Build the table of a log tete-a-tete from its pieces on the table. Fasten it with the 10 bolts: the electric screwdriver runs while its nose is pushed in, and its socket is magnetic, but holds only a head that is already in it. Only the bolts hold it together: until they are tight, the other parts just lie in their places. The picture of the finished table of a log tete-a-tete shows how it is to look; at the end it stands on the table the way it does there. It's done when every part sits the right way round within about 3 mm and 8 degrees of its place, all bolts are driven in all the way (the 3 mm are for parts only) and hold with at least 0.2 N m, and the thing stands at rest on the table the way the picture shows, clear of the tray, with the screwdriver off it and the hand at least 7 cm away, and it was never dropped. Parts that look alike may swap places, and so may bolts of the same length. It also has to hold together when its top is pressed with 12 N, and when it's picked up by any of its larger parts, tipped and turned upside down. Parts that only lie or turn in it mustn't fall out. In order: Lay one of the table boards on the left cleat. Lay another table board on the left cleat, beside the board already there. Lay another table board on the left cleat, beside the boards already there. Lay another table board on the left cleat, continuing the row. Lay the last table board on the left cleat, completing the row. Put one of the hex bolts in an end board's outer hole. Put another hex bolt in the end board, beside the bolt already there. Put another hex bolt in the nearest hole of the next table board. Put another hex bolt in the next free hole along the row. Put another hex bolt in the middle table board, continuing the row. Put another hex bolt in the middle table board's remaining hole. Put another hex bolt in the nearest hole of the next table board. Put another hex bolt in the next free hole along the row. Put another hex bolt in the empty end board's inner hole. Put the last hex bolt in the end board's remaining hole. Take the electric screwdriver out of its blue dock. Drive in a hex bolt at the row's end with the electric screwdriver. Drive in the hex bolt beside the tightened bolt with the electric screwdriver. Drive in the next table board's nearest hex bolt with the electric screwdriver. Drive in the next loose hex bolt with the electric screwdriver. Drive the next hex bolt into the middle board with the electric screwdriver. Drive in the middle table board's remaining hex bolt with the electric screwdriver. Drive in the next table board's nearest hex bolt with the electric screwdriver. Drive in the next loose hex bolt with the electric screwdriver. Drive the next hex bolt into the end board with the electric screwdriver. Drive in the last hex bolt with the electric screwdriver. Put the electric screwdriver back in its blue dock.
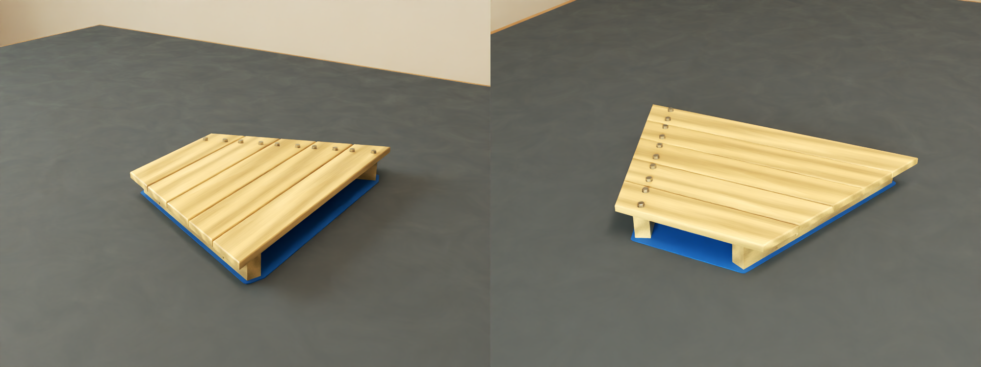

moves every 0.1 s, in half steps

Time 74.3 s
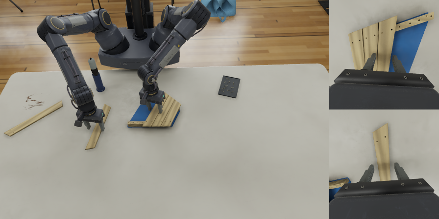C551 R412750421500600500401500517059e377653481 L481747445508600496408509539048e528643486

L496484504506500517500
L499486503505500513500
L499492503502500504464
L500498504500500500500
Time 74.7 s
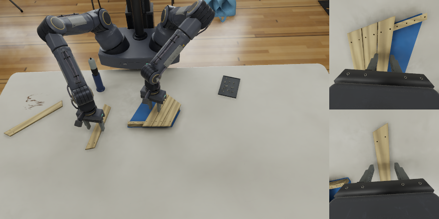C551 R412750421500600500401500517059e377653481 L481745446501600500408501539027e532644487

L501500506
L503502510
L502502513
L504502512
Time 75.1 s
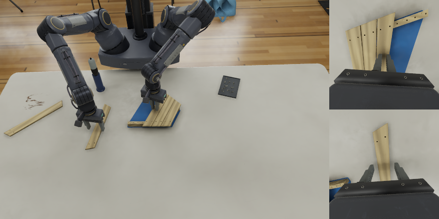C551 R412750421500600500401500517059e377653481 L481745447500600500408500539012e533643488

L503502510
L502504508
L502504504
L501504502
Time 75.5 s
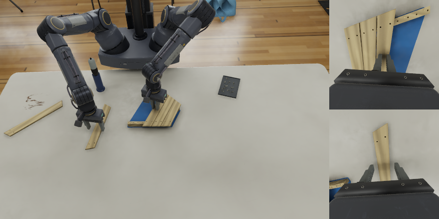C551 R412750421500600500401500517059e377653481 L482746448500600500408500539012e533643488

L501504502
hold
L501502502
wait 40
R500500500
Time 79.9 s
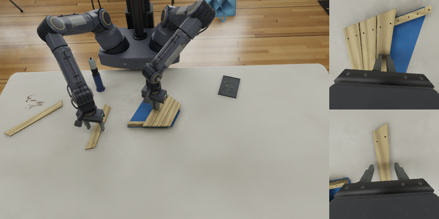C551 R412750421500600500401500517059e377653481 L482747448500600500408500539012e533644488

R502504499
R502508499499500498500
R502508499
R500508500
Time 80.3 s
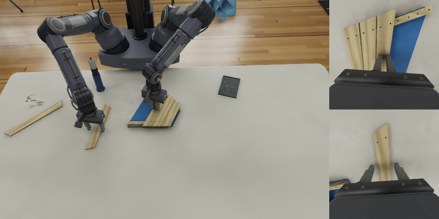C551 R412752421500600500401500517059e377654481 L482747448500600500408500539012e533644488

R500508500
R498508501
R498508501500500500500
R500506500
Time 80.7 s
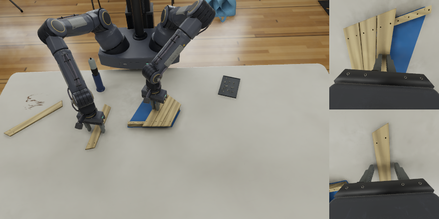C551 R412754421500600500401500517059e377655480 L482747448500600500408500539012e533644488

R501504502
R501502502
R501502502
R500502500
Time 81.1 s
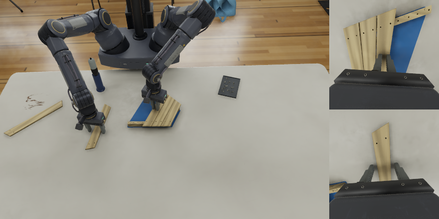C551 R412755421500600500401500517059e378656480 L482747448500600500408500539012e533644488

R500502500
R498502501
R501498502 L501498502
hold
hold
R499498503
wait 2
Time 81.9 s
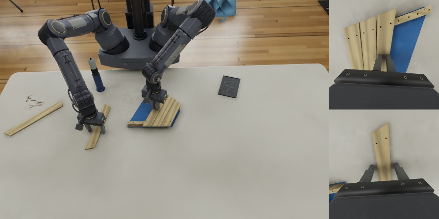C551 R412755421500600500401500517059e378656480 L482747448500600500408500539012e533643488

hold
R498494501
R499492503500500500474
hold
R501498502
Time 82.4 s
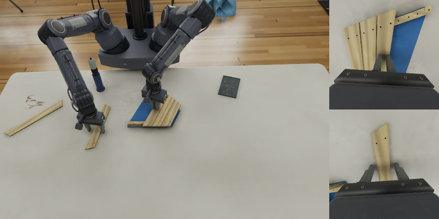C551 R411754421500600500401500517059e377656480 L482747448500600500408500539012e533643488

hold
hold
hold
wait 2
R501496502500500500494
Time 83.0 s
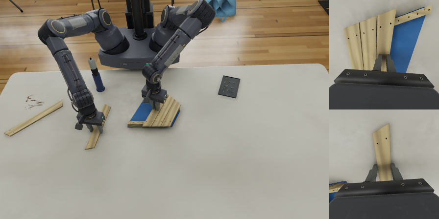C551 R411754421500600500401500517038e378656480 L482747448500600500408500539012e533643488

R501492502
R501484502
R501478502
R499480503
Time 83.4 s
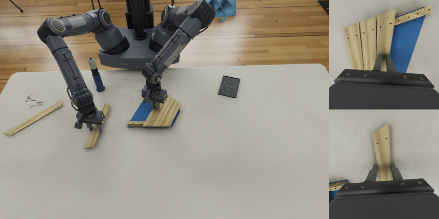C551 R412752421500600500401500517038e377654480 L482747448500600500408500539012e533643488

R499488503
hold
R501498502
hold
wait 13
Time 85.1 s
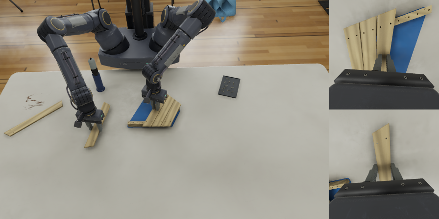C551 R412750421500600500401500517038e377653481 L482747448500600500408500539012e533643488

L501494502
L501484502
L501472502500496500500
L504460503500490500500
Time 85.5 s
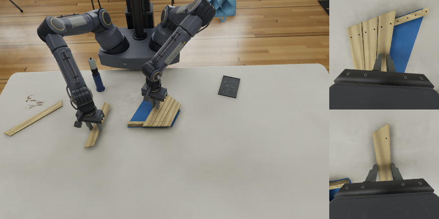C551 R412750421500600500401500517038e377653481 L482744448500600500408501538012e534642489

L506454504500476500500
L508462507500460500500
L512472510500444500500
L514484511500432500500
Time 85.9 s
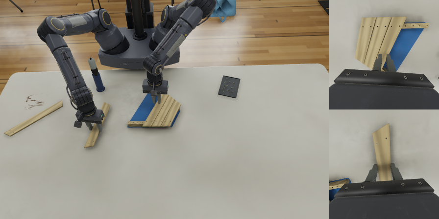C551 R412750421500600500401500517038e377653481 L484736450500600500400500505012e534636494

L517492512500426500500
L517496512500424500500
L514496511500424500500
L515496512500424500500
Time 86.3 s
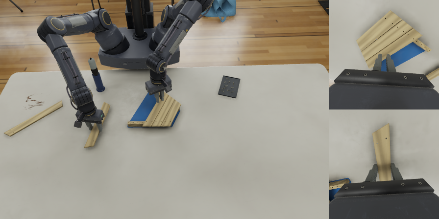C551 R412750421500600500401500517038e377653481 L487735451500600500410500456012e532631498

L517496512500424500500
L519496511500422500500
R498494501 L518496509500422500500
R498484501 L516496510500426500500
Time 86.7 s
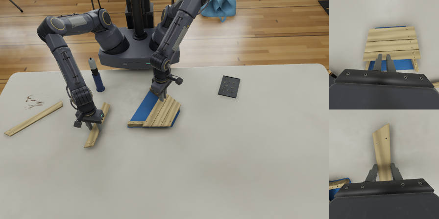C551 R411750421500600500401500517038e377653481 L491734453500600500454500411012e530627501

R502470504 L517496512500424500500
R510456506 L518496513500422500500
R522450513499502498500 L518496513500424500500
R542454521499504498500 L519496511500424500500
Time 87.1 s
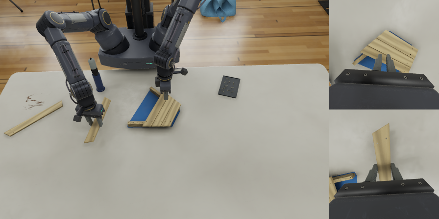C551 R415741422501600499402501518038e378649483 L495734456500600500510500401012e528623505

R562464529499506498500 L519496511502424499500
R578480535499508498500 L519496511500424500500
R590492540500510496500 L517496512500424500500
R593500543500512496500 L518496513500424500500
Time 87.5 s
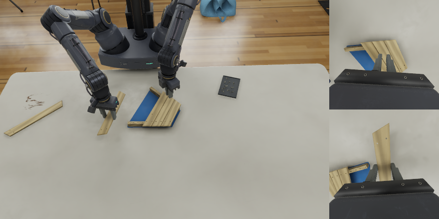C551 R432737429503600499403503524038e384643484 L499733458500600500562500421012e526620507

R592500541499510494500 L517496512500424500500
R595498542499510494500 L517494512500424500500
R593496543498510496500 L514496511500424500500
R597498545498510496500 L514496511500422500500
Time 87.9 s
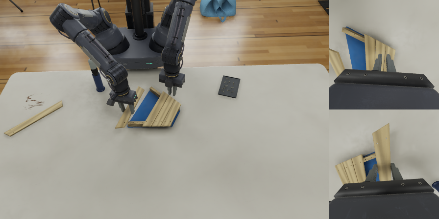C551 R453737438506600497405506532038e395641483 L503733460500600500595500468012e523618510

R589502538500510496500 L516496510500426500500
R581508537500510496500 L517496512500424500500
R565514532498508496500 L517498512500422500500
R543520523498504496500 L517496512502424499500
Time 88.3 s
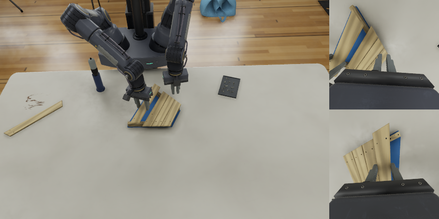C551 R469740444508600496408509538038e406641482 L507732462500600500597500524012e521616513

R524522512 L516496510500424500500
R507518505 L515496508500424500500
R499512503 L516496510500424500500
R498504501500502500500 L516496510500424500500
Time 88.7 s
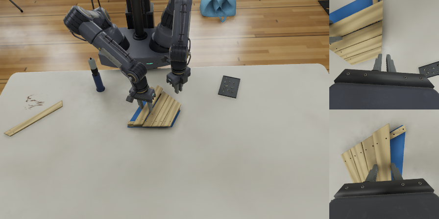C551 R471744445509600496408510538038e408643481 L510732463500600500569500573012e518614514

L516496510500424500500
R499498503 L516496510500424500500
L514496511500424500500
L515496512500422500500
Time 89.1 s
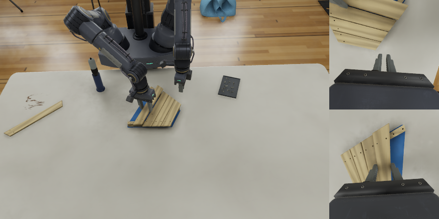C551 R471744445509600496408510539038e408643481 L514731465499600500518500598012e515613516

L515496512499424498500
L515496512501424497500
L514496511500426500500e489498501
L516496510500424500500
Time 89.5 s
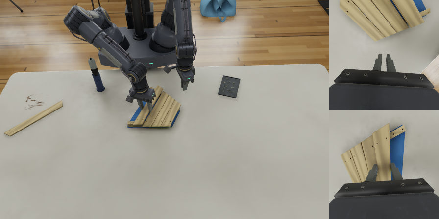C551 R471744445509600496408510539038e408643481 L517730467500600500462500592012e511612517

L519496511500422500500
L514496511500426500500
L514496511500428500500
L514498511500436500500
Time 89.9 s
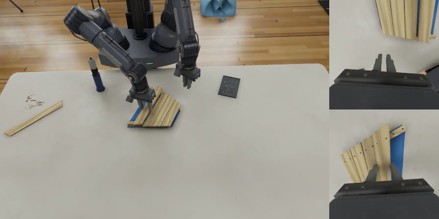C551 R471744445509600496408510539038e408643481 L521730469500600500419500559012e508611518

L512498510500448500500
L507498505500466500500
L504498503499480498500
L501498502
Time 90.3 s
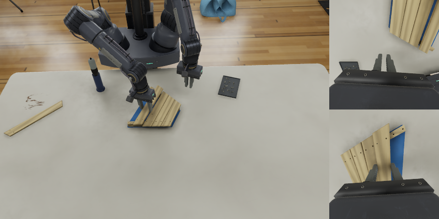C551 R471744445509600496408510539038e408643481 L523730470500600500408500539012e505611518

hold
hold
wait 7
R498500501
R498502501
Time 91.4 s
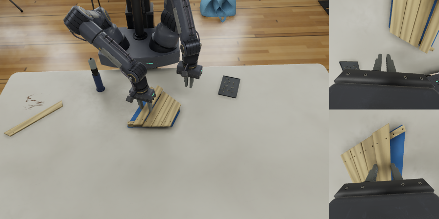C551 R471744445509600496408510539038e408643481 L523730470501600500408501539012e505611518

R496504502
R496506502
R498510501
R501510502
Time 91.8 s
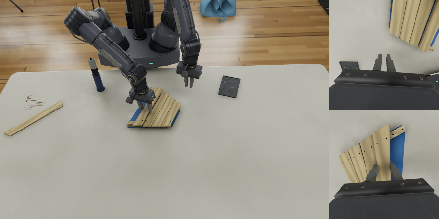C551 R470746445509600496408510539038e409644481 L523730470501600500408501539012e505611518

R501508502
R499504503
R498502501
hold
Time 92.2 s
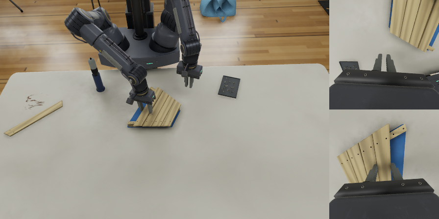C551 R471747445509600496408510539038e409645480 L523730470501600500408501539012e505611518

R498500501
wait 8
R500500500500500500514
R500500500500500500510
hold
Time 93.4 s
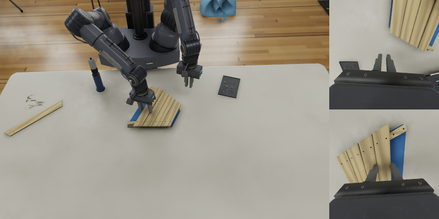C551 R471747445509600497408509539042e409645480 L523730470501600500408501539012e505611518

hold
R497494504499500503500
R494484505504500512500
R494482505506500517500
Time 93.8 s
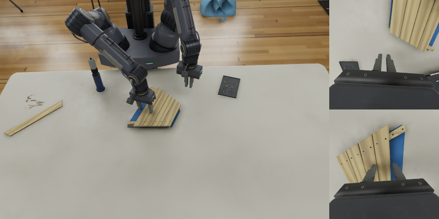C551 R470746445505600497408506539048e410644480 L523730470501600500408501539012e505611518

R497488504
R499496503502500504464
hold
R501502506
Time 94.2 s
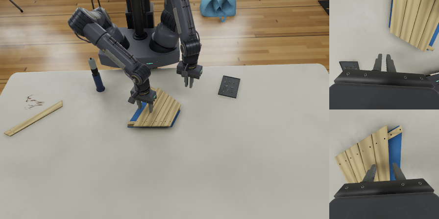C551 R470745445500600500408500539048e412645481 L523730470501600500408501539012e505611518

R503502510
R504502512
R503500510
R502502508
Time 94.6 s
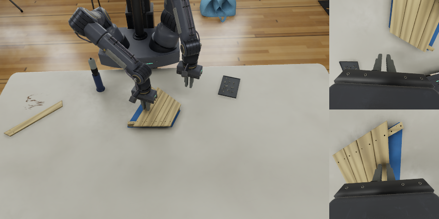C551 R471745447500600500408500539012e413644481 L523730470500600500408501539012e505611518

R501504506
R502506504
R501506502
R498504501
